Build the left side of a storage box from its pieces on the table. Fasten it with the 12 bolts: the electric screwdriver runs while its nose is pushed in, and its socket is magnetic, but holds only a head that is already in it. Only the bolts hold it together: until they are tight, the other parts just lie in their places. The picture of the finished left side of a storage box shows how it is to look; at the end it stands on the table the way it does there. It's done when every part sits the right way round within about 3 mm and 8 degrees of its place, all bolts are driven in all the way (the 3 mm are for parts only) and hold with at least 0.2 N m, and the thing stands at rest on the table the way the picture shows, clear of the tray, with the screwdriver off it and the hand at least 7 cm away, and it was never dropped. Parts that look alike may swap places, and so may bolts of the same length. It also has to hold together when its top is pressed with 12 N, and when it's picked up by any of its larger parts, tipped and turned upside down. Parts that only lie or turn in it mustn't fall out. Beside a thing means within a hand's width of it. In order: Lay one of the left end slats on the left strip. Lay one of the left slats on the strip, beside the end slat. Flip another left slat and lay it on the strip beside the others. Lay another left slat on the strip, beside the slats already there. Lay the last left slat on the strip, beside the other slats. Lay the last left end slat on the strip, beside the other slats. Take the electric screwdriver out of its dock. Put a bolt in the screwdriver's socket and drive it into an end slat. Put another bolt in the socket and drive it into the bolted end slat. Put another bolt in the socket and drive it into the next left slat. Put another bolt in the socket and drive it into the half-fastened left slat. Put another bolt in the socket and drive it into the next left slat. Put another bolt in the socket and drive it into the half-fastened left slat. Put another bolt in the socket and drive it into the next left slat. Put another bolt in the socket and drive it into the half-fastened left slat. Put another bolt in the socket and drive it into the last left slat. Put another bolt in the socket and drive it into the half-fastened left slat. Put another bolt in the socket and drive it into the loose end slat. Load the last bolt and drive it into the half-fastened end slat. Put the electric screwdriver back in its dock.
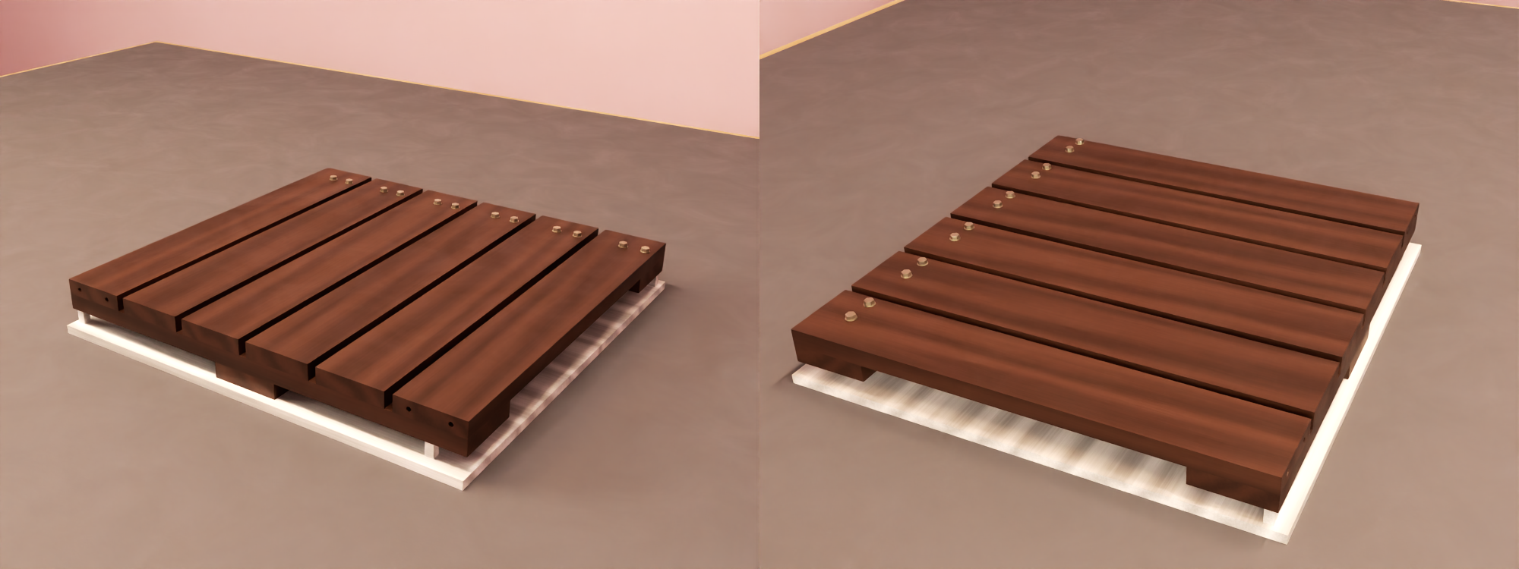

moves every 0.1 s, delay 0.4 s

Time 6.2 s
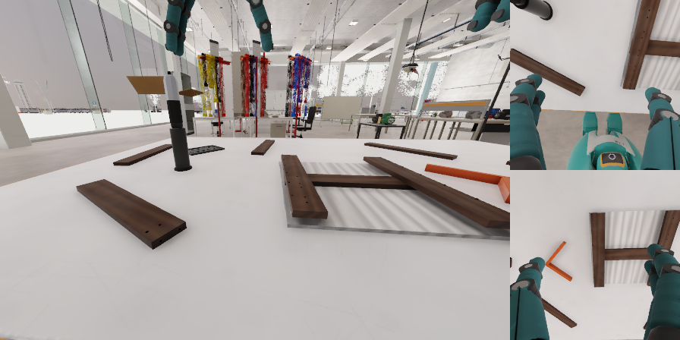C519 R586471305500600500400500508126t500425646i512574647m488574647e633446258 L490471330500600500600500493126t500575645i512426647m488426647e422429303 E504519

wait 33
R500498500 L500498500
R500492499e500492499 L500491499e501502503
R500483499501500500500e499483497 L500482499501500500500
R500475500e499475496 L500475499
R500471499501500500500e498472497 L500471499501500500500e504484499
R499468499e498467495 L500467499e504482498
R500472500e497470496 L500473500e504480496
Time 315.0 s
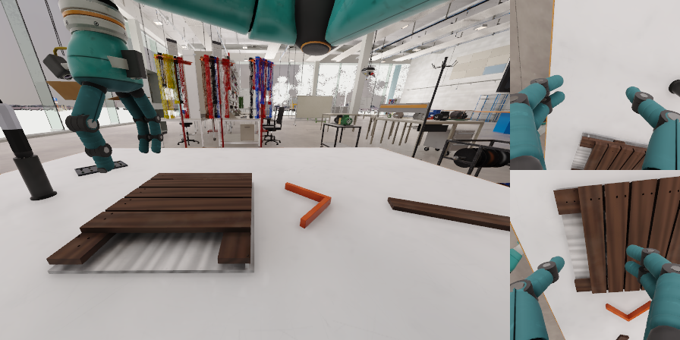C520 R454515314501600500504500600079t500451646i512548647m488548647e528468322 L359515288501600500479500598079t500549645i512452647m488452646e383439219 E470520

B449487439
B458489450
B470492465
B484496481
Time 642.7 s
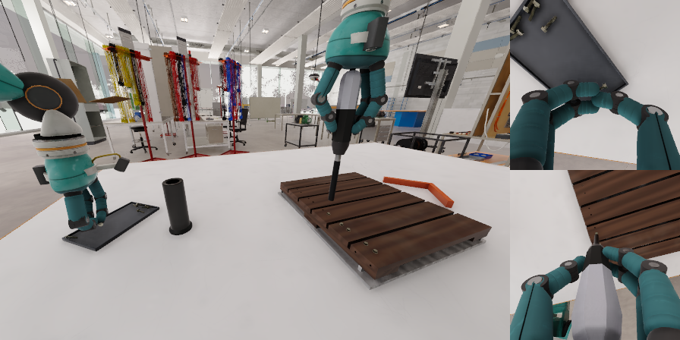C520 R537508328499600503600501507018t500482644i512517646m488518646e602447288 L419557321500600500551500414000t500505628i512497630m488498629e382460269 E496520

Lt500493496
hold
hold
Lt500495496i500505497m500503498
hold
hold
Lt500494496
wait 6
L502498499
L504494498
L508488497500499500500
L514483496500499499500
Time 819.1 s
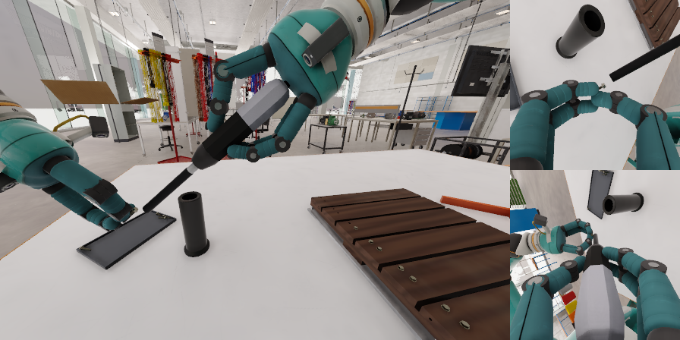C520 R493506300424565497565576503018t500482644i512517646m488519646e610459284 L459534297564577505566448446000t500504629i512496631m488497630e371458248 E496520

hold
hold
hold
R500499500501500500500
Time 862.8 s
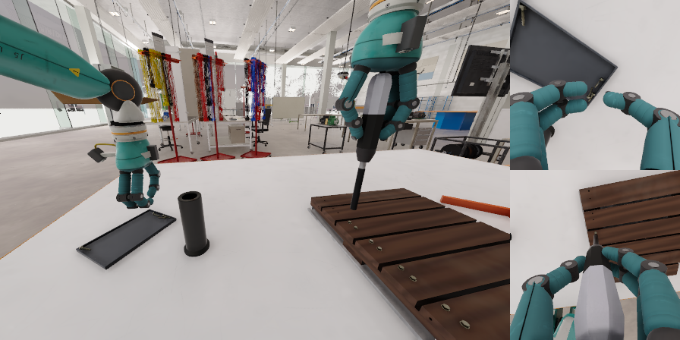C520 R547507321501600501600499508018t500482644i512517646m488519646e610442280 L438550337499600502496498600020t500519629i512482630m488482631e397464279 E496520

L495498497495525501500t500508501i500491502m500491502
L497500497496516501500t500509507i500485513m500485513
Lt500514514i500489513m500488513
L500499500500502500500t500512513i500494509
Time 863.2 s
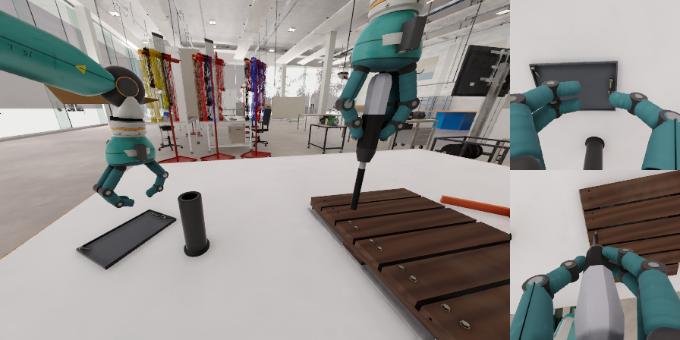C520 R547507321501600501600499508018t500482644i512517646m488519646e610442280 L434548335493600494555509583034t500526629i512475630m488475631e399464280 E496520

Lt500507507i500497504m500497504
hold
Lm500498501
hold
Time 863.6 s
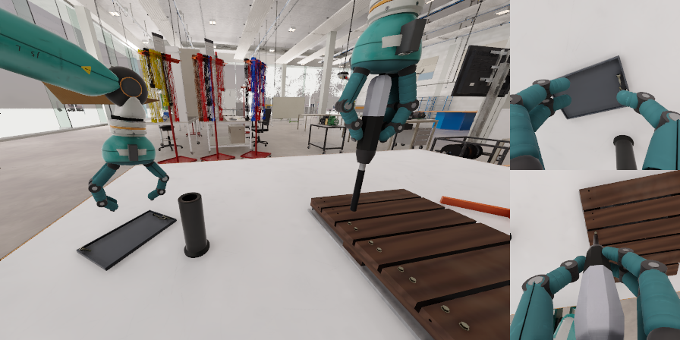C520 R547508321501600501600499508018t500482644i512517646m488519646e609442280 L433548334489599491574514565060t500537637i512460641m488460642e400464281 E496520

hold
hold
L500502500
L500505500
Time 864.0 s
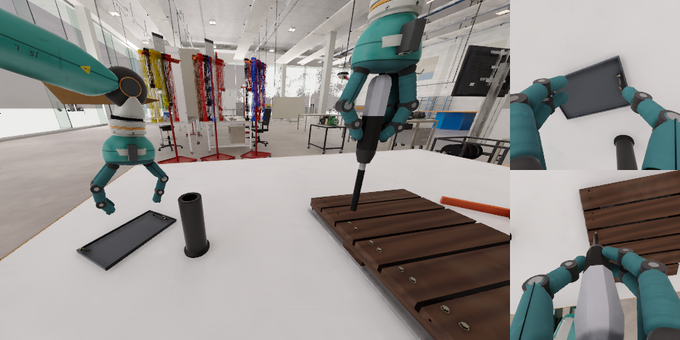C520 R547508321501600501600499508018t500482644i512517646m488519646e609442280 L433548334489599491575514565070t500544644i512457645m488457645e400464281 E496520

L500509501
L500514501
L500516500
L500514500
L500510500
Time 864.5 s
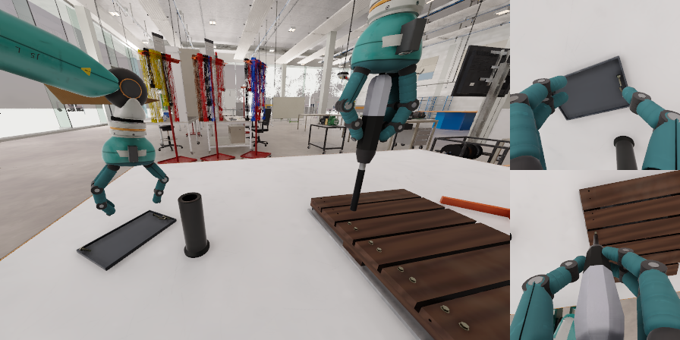C520 R547508321501600501600499508018t500482644i512517646m488519646e609442280 L433549334489599491575514565070t500544644i512457645m488457645e400465281 E496520

L499506499
L497504497
L494503495
L492503493
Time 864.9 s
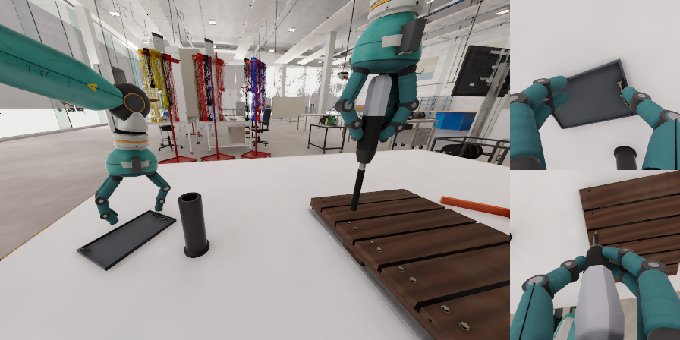C520 R547508321501600501600499508018t500482644i512517646m488519646e609442280 L433555334489599491575514565070t500544644i512457645m488457645e401468281 E496520

L491504492
L491504491t500498501
L491502492
L491501492
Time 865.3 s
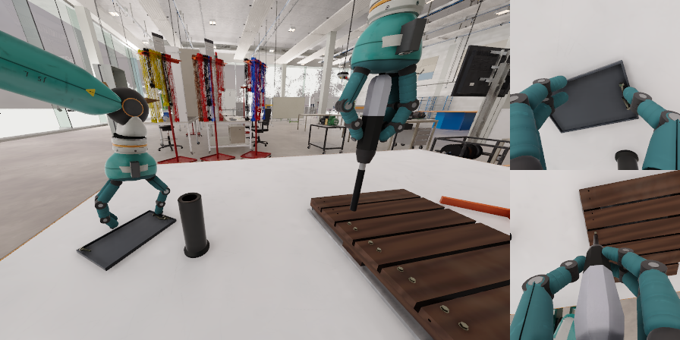C520 R547508321501600501600499508018t500482644i512517646m488519646e609442280 L432557333490599492575513565071t500545644i512457645m488457645e400469281 E496520

L492499493t500498500
L495496495499499501500t500498499i500501499m500500499
L498492498500497501500t500498498
L502489501501491500500t500496495i500504494m500504494
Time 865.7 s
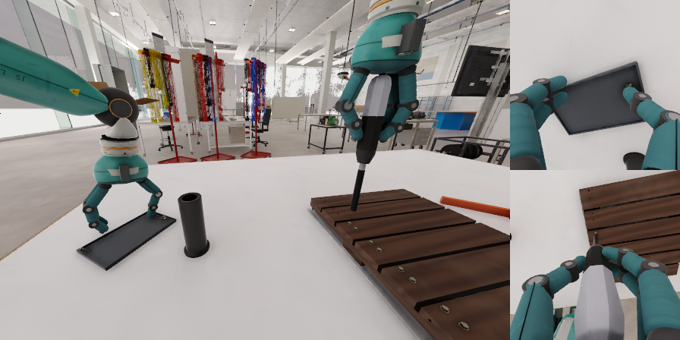C520 R547508321501600501600499508018t500482644i512517646m488519646e609442280 L429557330490599492575513565071t500545644i512457645m488457645e396468278 E496520

L505491503502481500500t500495500i500504500m500504500
L506495505504472501500t500488498i500509499m500510499
L508498507505466501500t500479494i500515497m500516497e505496504
L510498508505463500500t500473490i500521494m500521494
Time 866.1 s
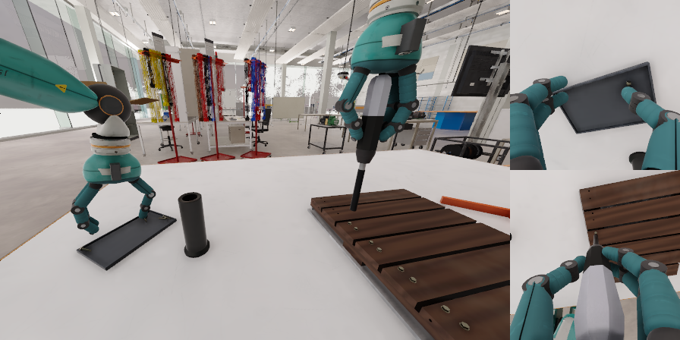C520 R547508321501600501600499508018t500482644i512517646m488519646e610442280 L427555328489599492573513567068t500543644i512458644m488458645e394467277 E496520

L510498508504462500500t500481492
L510499507504462500500t500492495i500508496m500508496
L510500507504462500500t500497495i500511487m500511487
L509499507504462499500t500494488i500511485m500511485
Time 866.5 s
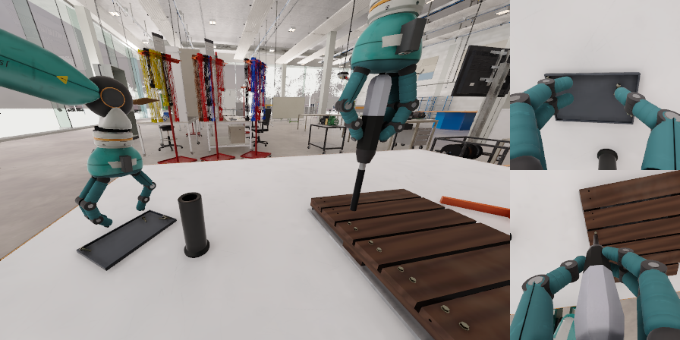C520 R547508321501600501600499508018t500482644i512517646m488519646e610442280 L429553330492599493543510590044t500529640i512468642m488468642e395465278 E496520

L510499507504461499500t500495487i500507489m500507489
L509499507503462499500t500503502i500499503m500499503
L509499507503464498500i500497507m500497507e506497504
L507499506502468498500
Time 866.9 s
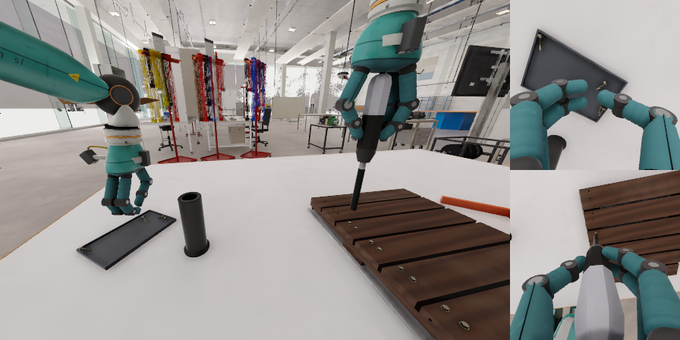C520 R547508321501600501600499508018t500482644i512517646m488519646e610442280 L434552334495600496487504599009t500511631i512485634m488485634e398465279 E496520

L505499504501477499500t500502503
L503500503501486499500
L502500502501493500500
L500500500500498500500
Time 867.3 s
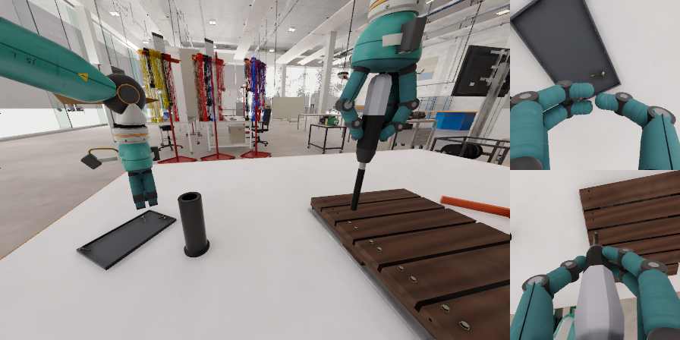C520 R547508321501600501600499508018t500482644i512517646m488519646e610442280 L438552337499600499436500577003t500510627i512490628m488490629e400465280 E496520

hold
hold
hold
hold
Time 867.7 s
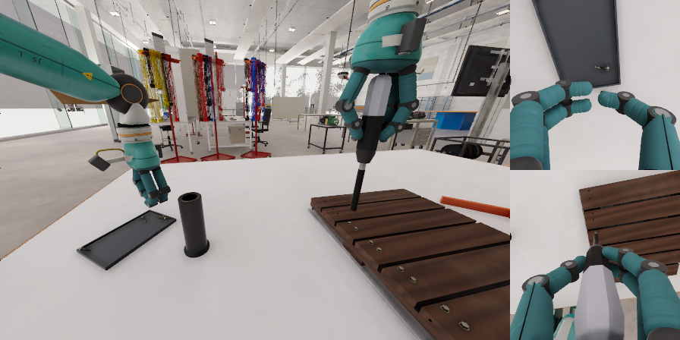C520 R547508321501600501600499508018t500482644i512517646m488519646e609442280 L439552339500600500419500559006t500512630i512489631m488489631e401465281 E496520

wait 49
Ri500478491
hold
L500500500500503500500
L500500499500508500500
Ri500478490 L500500498501517500500
L500500496501528500500
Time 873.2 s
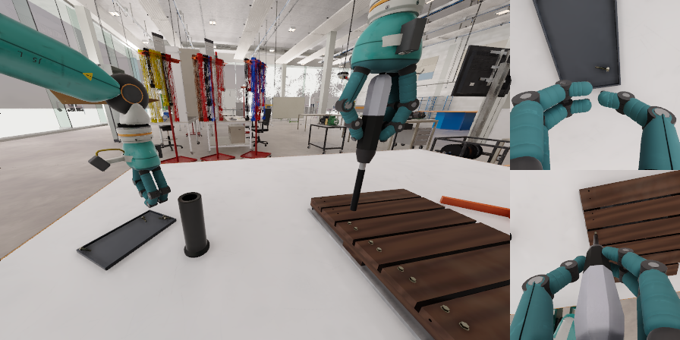C520 R547508321501600501600499508018t500482644i512517646m488519646e609442280 L439552338500600500419500559006t500512630i512489631m488489631e401465281 E496520

L500500495501535500500
L499500495501537500500
L499499496501533500500
L500500497501524500500
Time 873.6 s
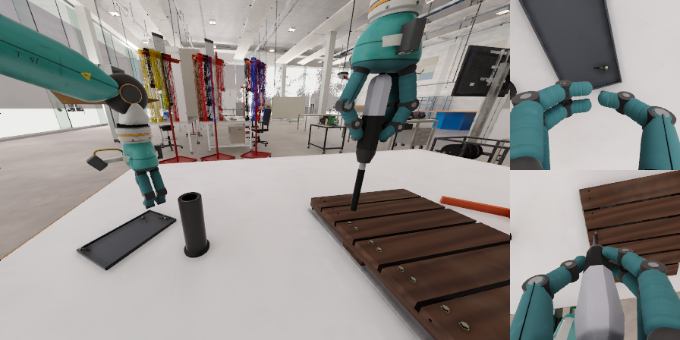C520 R547508321501600501600499508018t500482644i512517646m488519646e609442280 L439552338500600501432499573006t500512630i512489631m488489631e400465281 E496520

L501500498501514500500
L500500499500506500500
hold
L500500500
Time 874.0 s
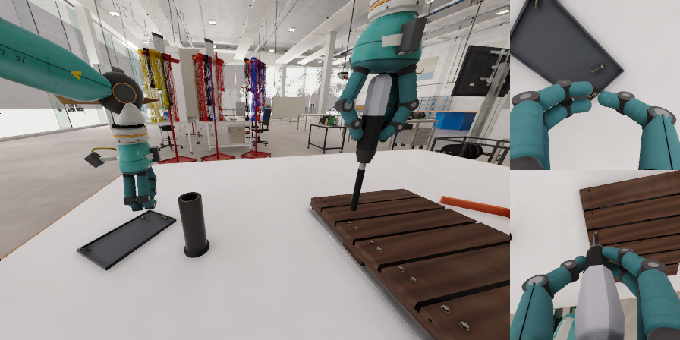C520 R547508321501600501600499508018t500482644i512517646m488519646e610442280 L439552336501600502476498597006t500512630i512489631m488489631e398465279 E496520

hold
hold
hold
hold
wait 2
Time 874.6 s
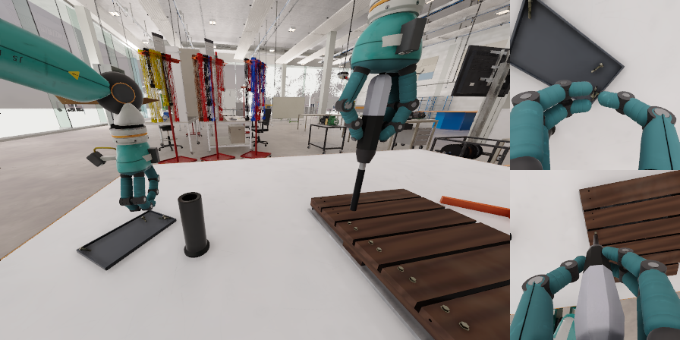C520 R547508321501600501600499508018t500482644i512517646m488519646e609442280 L439552336501600502484498599006t500512630i512489631m488489631e397465279 E496520

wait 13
L499502500
L498505500
L497510499500499500500
L496513499
L496514499
L496514499
L497514499500499500500
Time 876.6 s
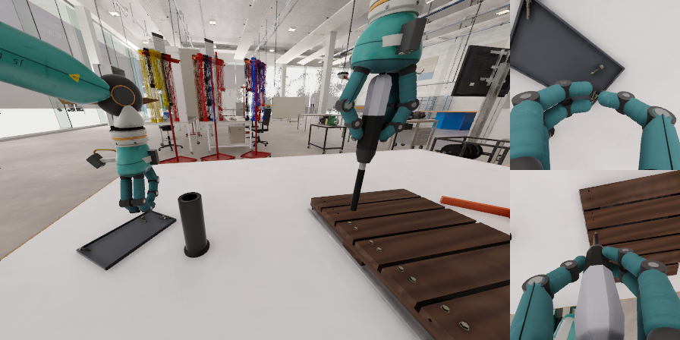C520 R547508321501600501600499508018t500482644i512517646m488519646e609442280 L439553336501600502484498599006t500512630i512489631m488489631e397466279 E496520

L498511500
L499509500
L499507500
L500504500
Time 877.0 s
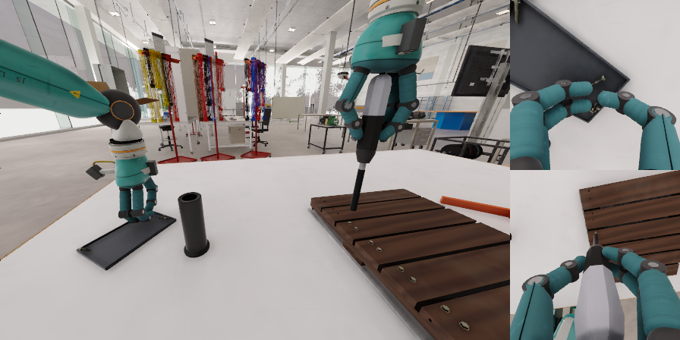C520 R547508321501600501600499508018t500482644i512517646m488519646e609442280 L437559335501600502483498599006t500512630i512489631m488489631e397469279 E496520

L500502500
hold
hold
hold
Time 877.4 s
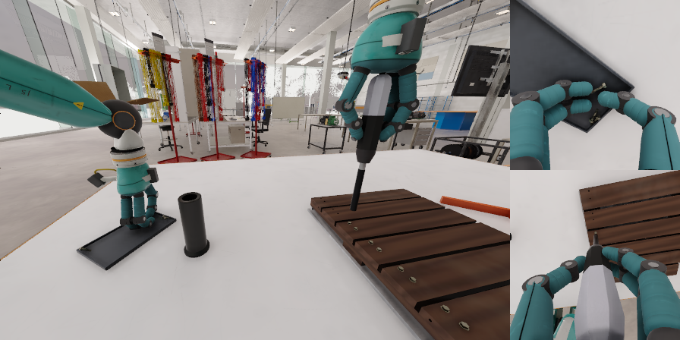C520 R547508321501600501600499508018t500482644i512517646m488519646e609442280 L437563335501600502483498598006t500512630i512489630m488489631e397472279 E496520

Li500500501
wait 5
Lt500495500i500504501m500505500
hold
Li500505500m500505500
Lt500500499i500501500m500501500
Lt500496497i500503498m500503498
Lt500492495i500506497m500506497
Lt500490494i500508496m500508496
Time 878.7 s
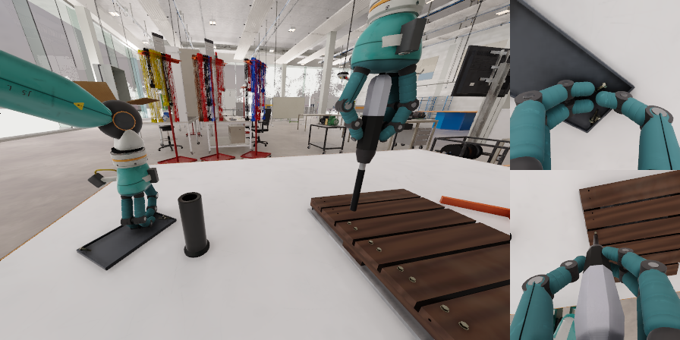C520 R547508321501600501600499508018t500482644i512517646m488519646e609442280 L437563335501600502483498598000t500509629i512492630m488492630e398472279 E496520

L500498500t500494496i500505497m500505497
Ri500477490 L500495500t500496498i500504499m500503499
L500491500t500497499i500503500m500501500
L500488499i500503499
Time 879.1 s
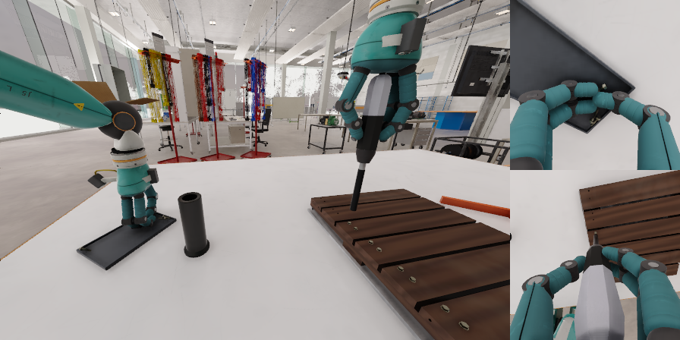C520 R547508321501600501600499508018t500482644i512517646m488519646e609442280 L437563335501600502483498598000t500505627i512495629m488496629e398472279 E496520

L500487499t500495497i500504498m500503498
L501488500i500505498m500504498
L501491501t500494497
L500495500t500494496i500506497m500504498e500494500
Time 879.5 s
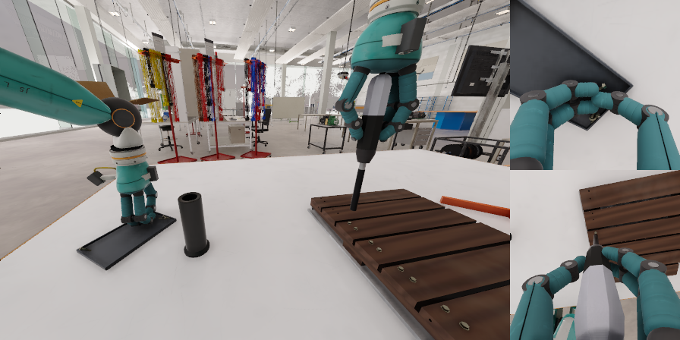C520 R547508321501600501600499508018t500482644i512517646m488519646e609442280 L437561335501600502483498598000t500505628i512496629m488497629e397471279 E496520

Lm500504498
Lt500494496i500505497
Li500506497
hold
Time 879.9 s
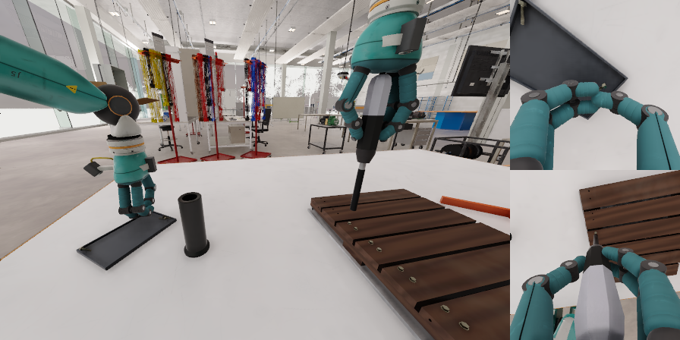C520 R547508321501600501600499508018t500482644i512517646m488519646e610442280 L437556335501600502483498598000t500505629i512496630m488497629e396468278 E496520

L500500500m500505498
Lt500493496
hold
Lt500495497i500505498m500503498
Lt500496497i500504498m500502498
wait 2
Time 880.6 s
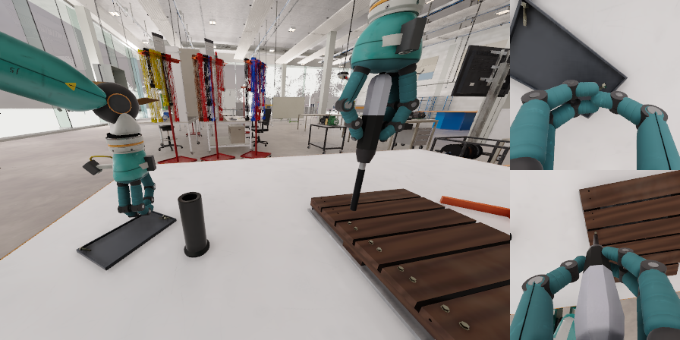C520 R547508321501600501600499508018t500482644i512517646m488519646e610442280 L437556335501600502483498598000t500504629i512496630m488498630e396467278 E496520

Lt500495497i500505497m500503498
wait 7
L500499500
L501496499
L502491497
L503485493501503499500
R499499499 L505481490501508498500t500496497i500504497
R495498498500500502500 L508481485501517495500
R490497496500499505500 L510483482502526493500
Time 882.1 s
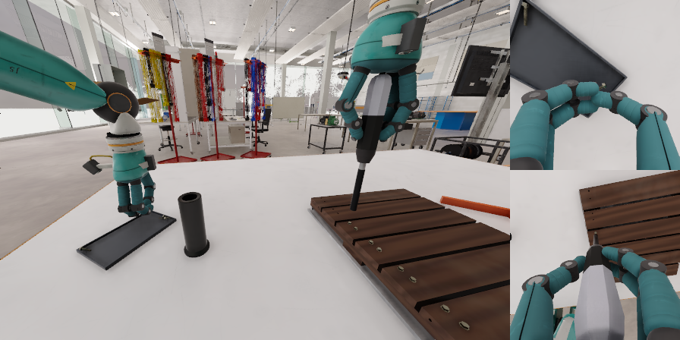C520 R547508321501600501600499508018t500482644i512517646m488519646e610442280 L437555335501600502483498598000t500504629i512496631m488497630e396467278 E496520

R483497493500499510500 L510486479504534491500t500495496i500505497
R475497489499498514500 L511488477506540489500m500504498
R468496486499497517500 L512491476508543489500
R463496485499497520500 L512492476511544488500e481499480
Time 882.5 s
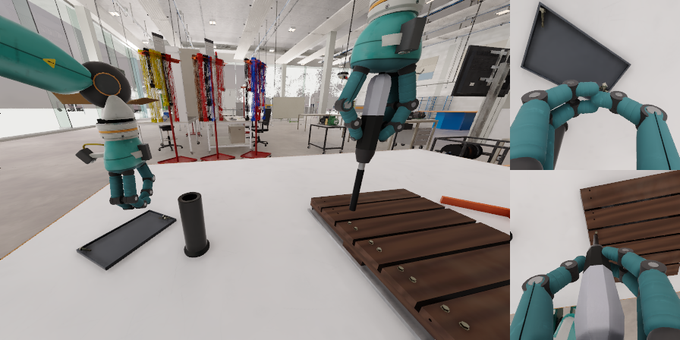C520 R546508321500600501600500508018t500482644i512517646m488519646e609442280 L440548331505600503496497600000t500504629i512496630m488497630e392462275 E496520

R462495484500497521500 L512492476513544488500t500495497m500503498
R461495482500497521500 L512492475515543489500
R460494482500497522500 L512491475517542489500
R459496482500497522500m500476490e502511501 L512493475519541489500
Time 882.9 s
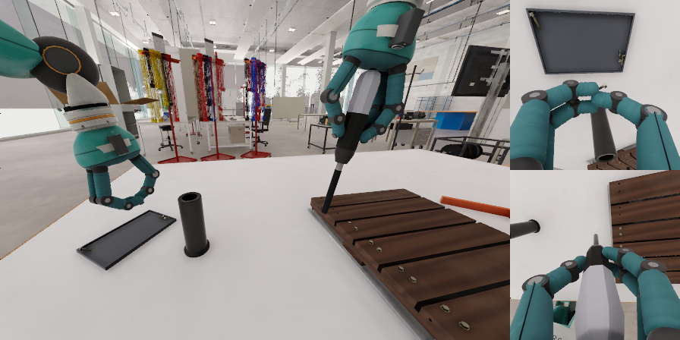C520 R536507316480598500598519511018t500482644i512517646m488519646e612444279 L445542321522598505549485586000t500504629i512496630m488497630e383462267 E496520

R460496483500497521500 L512493476521540489500
R462496484500498520500 L512492477522539489500i500504498
R466500487500498517500 L511493479522534490500
R470503490501499513500 L510494483520528491500t500496497
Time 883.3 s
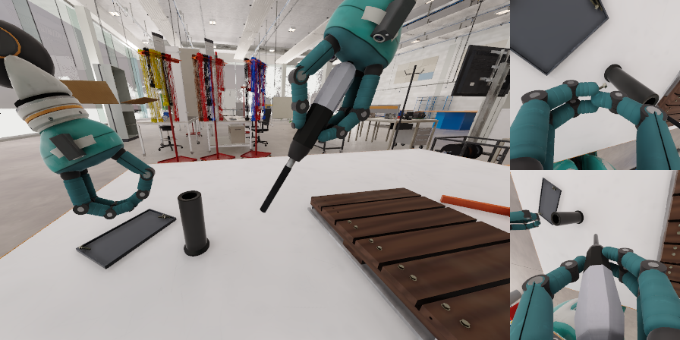C520 R517505313451587498586549515018t500483644i512517646m488519646e614449283 L450539314541591505585460534000t500504629i512496630m488497630e375462262 E496520

R477505493500499508500 L507496487514521494500
R485506496500499504500 L503498492509513496500
R492505499500500502500 L502499496505506498500
R495503500 L501500498501502499500
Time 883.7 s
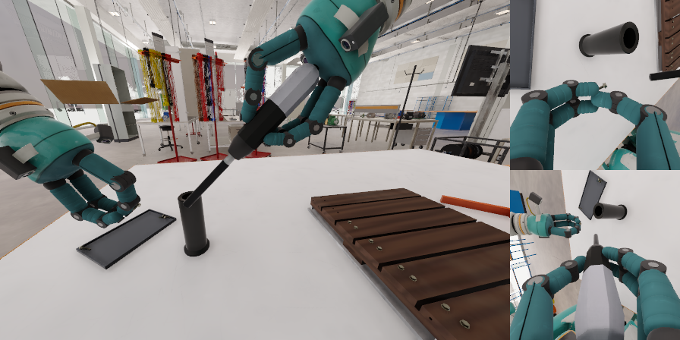C520 R501503302429570496569571518018t500483644i512517646m488519646e613455281 L456535300558582506579446470000t500504629i512496631m488497630e370464249 E496520

hold
hold
hold
hold
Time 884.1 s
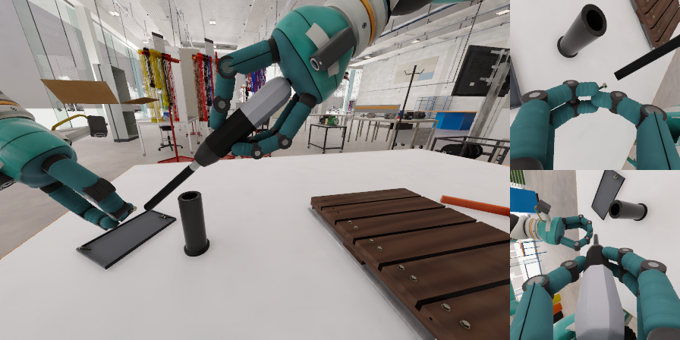C520 R493506304423564496562576518018t500483644i512517646m488519646e610459288 L458534301564577505566448446000t500504629i512496631m488497630e368466249 E496520

hold
hold
hold
hold
hold
hold
hold
hold
Ri500477489
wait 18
Rt500526487
hold
hold
hold
R499499500
R497498500
R496497500
R496497499e496495502
R496498499
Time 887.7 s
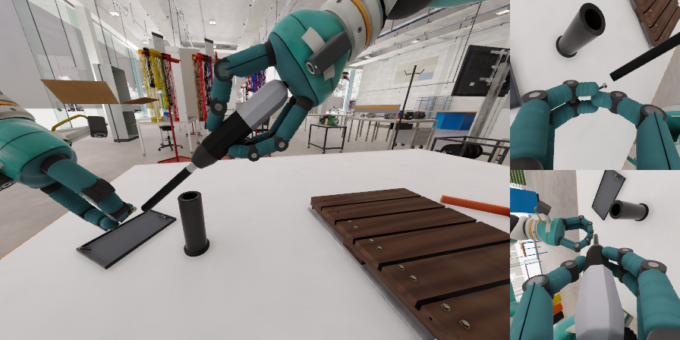C520 R492506305423564496562576518018t500483644i512517646m488519646e609460289 L458534300564577504566448446000t500504629i512496631m488497630e368466249 E496520

R497499499 L500499500
R498500500
R498500500 L500499500501500500500
R498501500 L500500500
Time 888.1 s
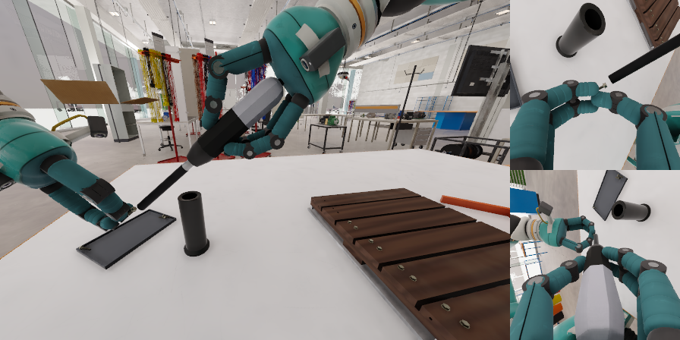C520 R491505301423564496562576518018t500483644i512517646m488519646e608458285 L458533296564577504566448446000t500504629i512496631m488497630e369465246 E496520

R498501500498502500500
R498501500495504500500
R499501500491508499500
R499501500487511499500
